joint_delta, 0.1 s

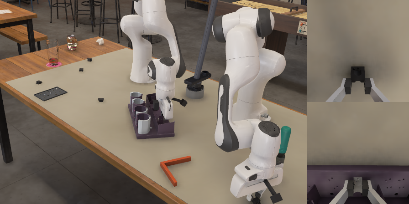R joints 49 29 7 130 -10 22 99, 345 83 35, 0 0 -100, 57 82 0, 14. L joints -1 38 -29 124 40 28 7, 508 668 22, 0 0 -100, 94 -35 0, 22. Camera 1479 1068 888, -65 -61 -46, -70 72 4

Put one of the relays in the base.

R500501500500500499500494 L512482485506485512511492
